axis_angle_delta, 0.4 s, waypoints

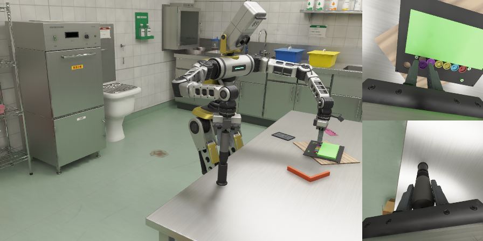R 467 -498 945, 0 -2 -100, 72 69 -1, 38. L 536 212 808, -1 1 -100, 32 -95 -1, 20. Base. Camera 1276 -1446 1443, -72 63 -31, 65 76 2

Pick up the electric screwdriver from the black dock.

right position: 0.1 0.0 0.0; rotation: 0.49 -0.87 0.09 0.6; gripper: 2.8
left position: 0.1 0.0 -1.6; gripper: 1.7
base: 0.0 0.0 0.0
